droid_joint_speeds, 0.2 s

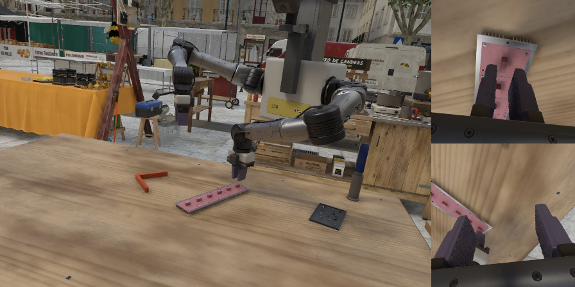R joints 116 47 -121 112 -76 70 90, 484 -228 239, 1 6 -100, -53 -85 -5, 70. L joints 83 17 -110 114 74 -73 100, 376 6 59, -1 -1 -100, 0 100 -1, 18. Torso joints 294. Base. Camera 1234 694 501, -69 -67 -28, -71 70 9

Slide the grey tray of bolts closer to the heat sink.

[-0.31, -0.21, 0.17, 0.32, -0.22, -0.33, -0.76, 0.25, 0.27, 0.16, 0.21, -0.03, 0.38, -0.13, -0.30, 0.81, 0.000, 0.000, 0.000, 0.00]
